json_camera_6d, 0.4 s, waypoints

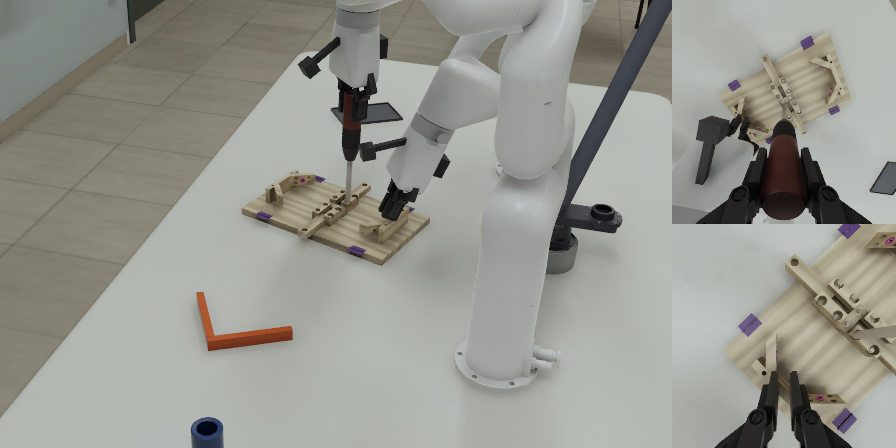R 103 -35 1675, -41 83 39, -22 -50 83, 12. L 30 -216 1652, -4 86 52, -50 -47 73, 34. Camera 896, 4 -86 -51
{"right": {"position": [0.103, -0.035, 1.675], "rotation": [-0.887, -0.252, -0.386, -0.220, -0.504, 0.835], "gripper": 0.012}, "left": {"position": [0.030, -0.216, 1.652], "rotation": [-0.867, 0.226, -0.445, -0.497, -0.466, 0.732], "gripper": 0.034}}

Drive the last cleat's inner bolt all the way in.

{"right": {"position": [0.104, -0.032, 1.679], "rotation": [-0.887, -0.253, -0.385, -0.216, -0.510, 0.833], "gripper": 0.011}, "left": {"position": [0.031, -0.216, 1.652], "rotation": [-0.867, 0.226, -0.444, -0.497, -0.465, 0.733], "gripper": 0.000}}
